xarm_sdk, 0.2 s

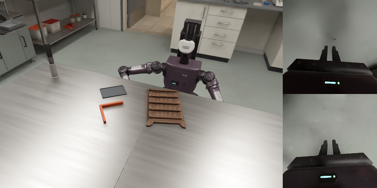R 370 -334 232, 0 -1 -100, -50 -87 1, 16. L 476 220 71, -2 -3 -100, -46 -89 4, 14. Base. Camera 1591 126 1490, -76 -24 -60, -33 94 4
right.set_servo_cartesian([369.7, -334.1, 232.0, 179.6, -0.1, -29.7])
right.set_gripper_position(124)
left.set_servo_cartesian([475.9, 220.1, 70.8, 177.9, 0.5, -27.5])
left.set_gripper_position(109)
base.move(0.0, 0.0, 0.0)

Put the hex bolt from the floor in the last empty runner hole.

right.set_servo_cartesian([369.7, -334.0, 232.1, 179.5, -0.1, -29.9])
left.set_servo_cartesian([476.5, 213.6, 63.2, 177.6, 1.6, -5.0])
